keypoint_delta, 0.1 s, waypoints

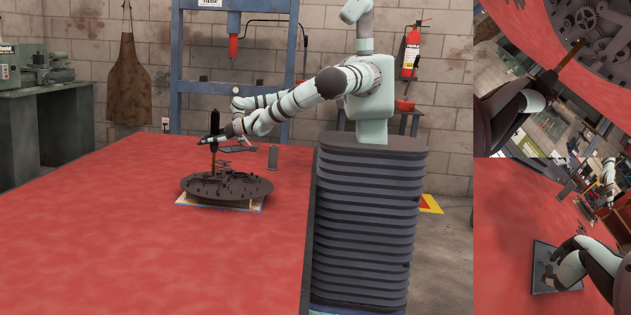R 44 483 2141, 0 100 0, 5 0 -100, 2, tips 14 28 90, 15 51 92, 5 36 62. L -96 325 1465, -85 18 -49, 43 -28 -86, 0, tips 14 -58 96, 18 -62 105, 4 -31 100. Base. Camera 501, 1 25 97, 100 -5 0

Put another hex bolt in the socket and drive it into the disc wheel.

R500499500501500495500500504t500501500i500499500m500500500 L500501499500502501500502501t503478481i499509499m501506497 B500500500
